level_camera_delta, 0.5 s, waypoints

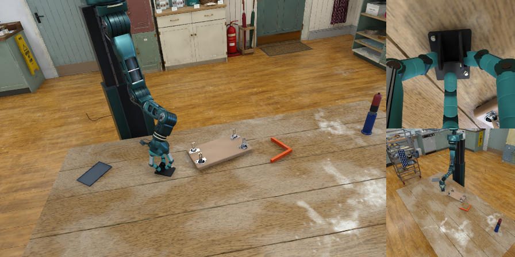R -233 831 924, 1 100 0, 82 -1 57, 29, tips 0 -25 152, 23 13 152, -15 9 150. Base. Camera 870, -6 56 82, 99 11 0

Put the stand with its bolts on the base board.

R515469506500494500493t500505498i495497498m500500500 B500500500
